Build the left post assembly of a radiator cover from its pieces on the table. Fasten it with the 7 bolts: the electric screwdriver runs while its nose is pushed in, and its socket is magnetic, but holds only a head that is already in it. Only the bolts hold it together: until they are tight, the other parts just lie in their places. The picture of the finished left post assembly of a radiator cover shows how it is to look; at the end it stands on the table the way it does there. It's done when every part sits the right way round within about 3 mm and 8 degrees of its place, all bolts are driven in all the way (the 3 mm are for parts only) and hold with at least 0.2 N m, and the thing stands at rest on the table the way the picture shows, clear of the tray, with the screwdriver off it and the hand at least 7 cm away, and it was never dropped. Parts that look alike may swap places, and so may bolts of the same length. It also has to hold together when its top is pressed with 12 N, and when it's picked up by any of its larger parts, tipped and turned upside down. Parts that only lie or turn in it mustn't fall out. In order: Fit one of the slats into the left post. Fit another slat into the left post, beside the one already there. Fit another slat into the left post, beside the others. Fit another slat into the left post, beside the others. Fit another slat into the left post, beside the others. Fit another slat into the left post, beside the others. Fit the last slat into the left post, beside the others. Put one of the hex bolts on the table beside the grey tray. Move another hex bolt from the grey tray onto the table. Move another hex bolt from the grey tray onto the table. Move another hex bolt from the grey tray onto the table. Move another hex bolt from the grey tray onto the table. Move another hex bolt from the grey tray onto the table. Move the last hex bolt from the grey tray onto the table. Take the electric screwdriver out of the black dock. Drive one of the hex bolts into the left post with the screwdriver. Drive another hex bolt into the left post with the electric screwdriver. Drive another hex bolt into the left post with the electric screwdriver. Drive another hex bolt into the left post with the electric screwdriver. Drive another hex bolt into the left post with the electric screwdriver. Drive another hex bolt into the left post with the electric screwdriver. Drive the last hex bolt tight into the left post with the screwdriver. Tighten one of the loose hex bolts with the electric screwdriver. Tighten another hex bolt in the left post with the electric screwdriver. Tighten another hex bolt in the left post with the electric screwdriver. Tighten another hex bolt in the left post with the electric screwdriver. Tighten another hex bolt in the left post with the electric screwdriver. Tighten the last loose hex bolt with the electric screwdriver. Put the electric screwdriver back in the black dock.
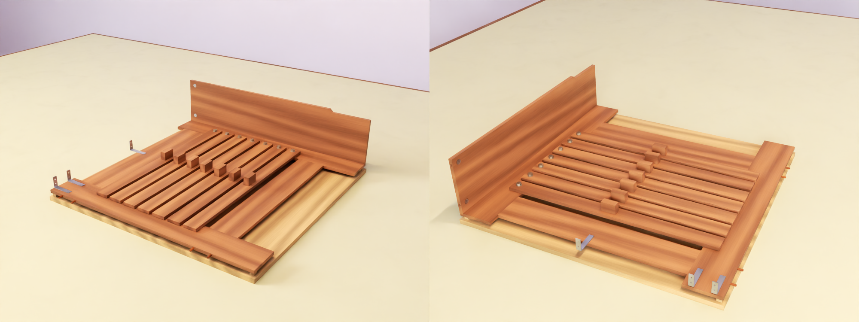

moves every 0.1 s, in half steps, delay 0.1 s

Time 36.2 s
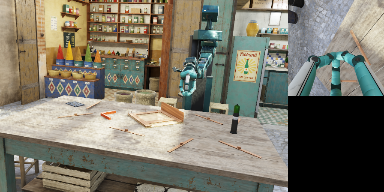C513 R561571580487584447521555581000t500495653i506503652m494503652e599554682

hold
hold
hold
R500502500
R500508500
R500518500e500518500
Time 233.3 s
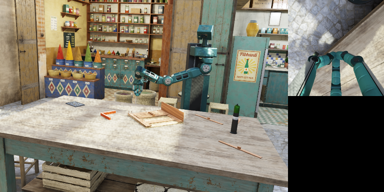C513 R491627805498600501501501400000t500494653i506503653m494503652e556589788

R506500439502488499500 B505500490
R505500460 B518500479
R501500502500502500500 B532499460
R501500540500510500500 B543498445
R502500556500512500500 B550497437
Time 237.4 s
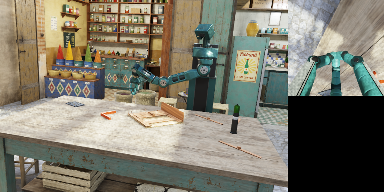C513 R482623788486599496477492403000t500494653i506503653m494503652e547589767

R457514408486502520500
R457514405486502520500
R460514402484504518500
R466514396483504517500
R473514395481506515500
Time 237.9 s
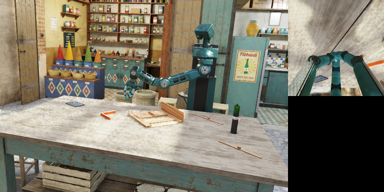C513 R469627759467593481477473406000t500494653i506503653m494503652e546590754

R477512396481506515500
R481512398481506512500
R489512397480506511500
R494514397479508512500
R494514397479510512500
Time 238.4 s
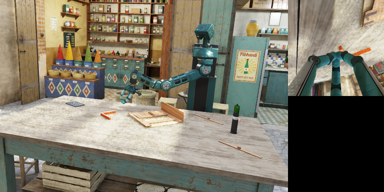C513 R465630731455583468476454414000t500494653i506503653m494503652e549593744

R496510395479510510500
R501504395477510508500
R508502394477510508500
R510504395476512507500
R511504394476514504500
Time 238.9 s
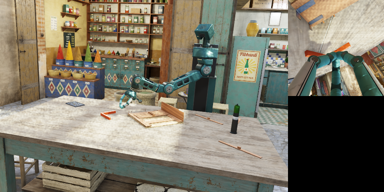C513 R465631705446573458472438427000t500494653i506503653m494503652e552596735

R516504393476514504500
R517502391476514504500
R524500393473514501500
R528498397475516500500
R534502400473516498500
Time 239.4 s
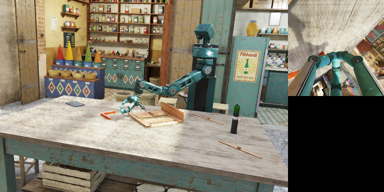C513 R470631673437560451464421450000t500494653i506503653m494503652e558597721

R539506400472516497500
R545506406473518495500
R551504406473518493500
R552500407473516490500
R555500407473516490500
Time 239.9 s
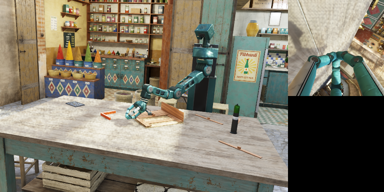C513 R482632646431551448453415478000t500494653i506503653m494503652e566600711

R558498407475518488500
R565500409475516486500
R568500415475516483500
R569504422476516481500
R573502426478514480500
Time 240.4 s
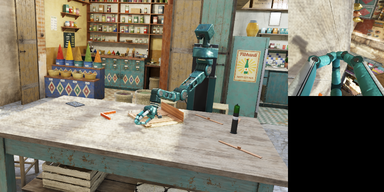C513 R498632625430549448441419503000t500494653i506503653m494503652e573600703

R579500429479514479500
R583498433478514477500
R584498437479514476500
R587500440481512474500
R587500440482512473500
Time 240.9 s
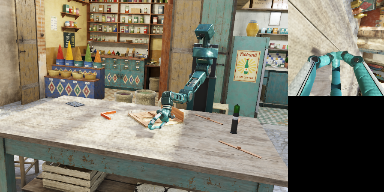C513 R520633606433553448428436527000t500494653i506503653m494503652e582600695

R588500445485512473500
R590498449485512473500
R591502453485512470500
R594504453486512469500
R597504456488512467500
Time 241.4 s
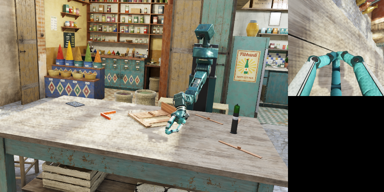C513 R547633591444564447418465545000t500494653i506503653m494503652e593599688

R602504459489512466500
R604504463491510465500
R605502465492510466500
R602502467493510465500
R599502470495510463500
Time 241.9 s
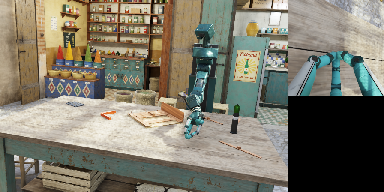C513 R576635581461575447417496556000t500494653i506503653m494503652e603598684

R599504476495510463500
R601506480495510463500
R602506484498510463500
R601502489499508462500
R603500489501508460500
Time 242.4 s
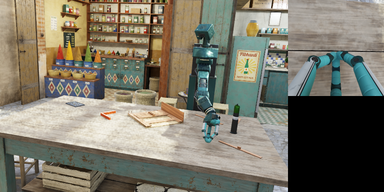C513 R601636576481583448426523563000t500494653i506503653m494503652e610598682

R605502490501508460500
R606502494502508462500
R605504499505506462500
R598498500505506462500
R586494500505506465500
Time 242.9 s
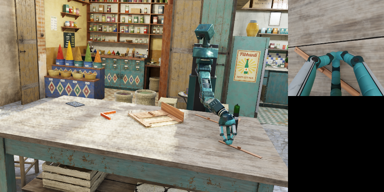C513 R632636574511586451445547569000t500494653i506503653m494503652e620599681

R574498498505504470500
R562500498503504475500
R545508501502502482500
R530516505503500489500
R514512503500500494500
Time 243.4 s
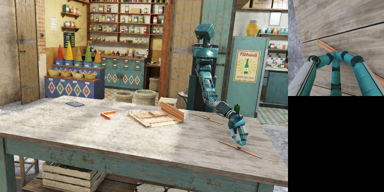C513 R648638574527584453457554572000t500494653i506503653m494503652e625598680

hold
R500500500500500500500
hold
hold
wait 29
R500508500
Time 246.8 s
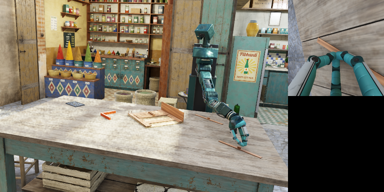C513 R648638574528584453458555572000t500494653i506503653m494503652e625598680

R499518499
R497524500
R499524501
R499520501
R499512499
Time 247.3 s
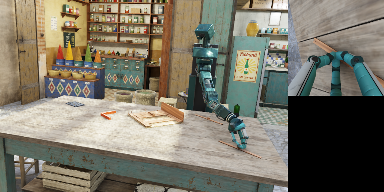C513 R648643574528584453458555572000t500494653i506503653m494503652e625598680

R497506503
R494502508
R491500517
R487500524
R481502529
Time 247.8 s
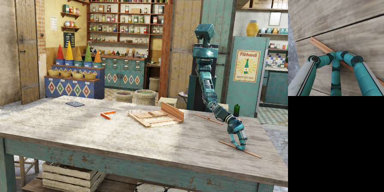C513 R647644577528584453458555572000t500494653i505503653m495503652e624604684

R477500534m530483473
R477500539
R478500541501500501500
R478500541
R477500539500500500500
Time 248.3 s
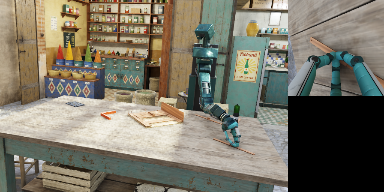C513 R641644587527584453458554572000t500494653i505503653m495503652e621615693

R478500538
R478502538
R477502536
R478500535
R478500532
